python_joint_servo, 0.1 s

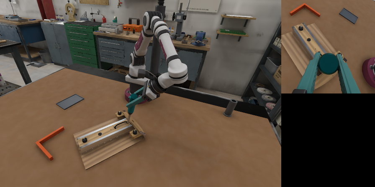R joints -41 34 89 -69 110 -95, 340 117 229, 1 -71 -70, -94 -24 23, 34. Camera 785 337 599, -78 -30 -55, -39 92 4
arm.servo_j([-0.712, 0.586, 1.548, -1.200, 1.922, -1.651])
arm.gripper.move(0.034)

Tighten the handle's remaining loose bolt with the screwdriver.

arm.servo_j([-0.709, 0.572, 1.560, -1.194, 1.908, -1.641])
arm.gripper.move(0.025)
